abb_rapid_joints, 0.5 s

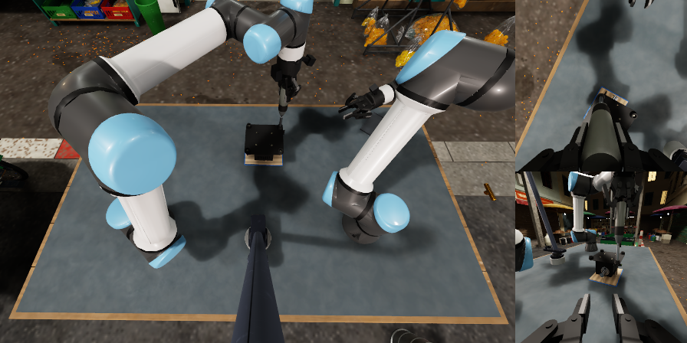R joints -32 28 97 50 55 9, 505 -376 168, -37 91 -21, 93 38 0, 30. L joints 40 20 72 93 90 -22, 466 -92 308, 0 -2 -100, -88 -47 1, 36. Camera -99 1 842, 43 0 -90, 1 -100 0
T_ROB_R: MoveAbsJ [-32.0,27.9,97.3,50.0,54.9,8.6], vmax, fine, tool0;
T_ROB_R: g_MoveTo 30.4;
T_ROB_L: MoveAbsJ [39.7,20.1,72.1,92.7,89.7,-22.2], vmax, fine, tool0;
T_ROB_L: g_MoveTo 35.6;

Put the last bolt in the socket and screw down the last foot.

T_ROB_L: MoveAbsJ [39.7,20.0,72.9,93.6,89.7,-22.2], vmax, fine, tool0;
T_ROB_L: g_MoveTo 26.6;
